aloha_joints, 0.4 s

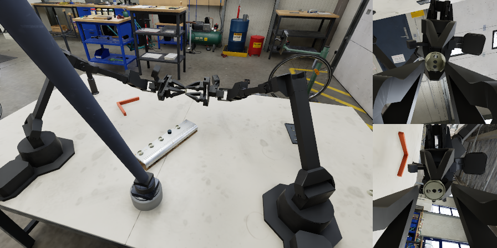R joints 32 38 84 107 64 -52, 471 -12 160, -1 100 -1, -26 1 97, 36. L joints 33 38 86 111 63 -144, 466 5 164, 1 -100 1, 97 2 25, 22. Camera -310 -211 571, 77 20 -60, 26 -97 1
[0.575, 0.657, 1.504, 1.935, 1.096, -2.505, 0.33, 0.551, 0.672, 1.474, 1.874, 1.116, -0.903, 0.55]

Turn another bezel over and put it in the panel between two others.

[0.555, 0.638, 1.541, 1.918, 1.118, -2.513, 0.31, 0.531, 0.653, 1.513, 1.865, 1.133, -0.918, 0.55]
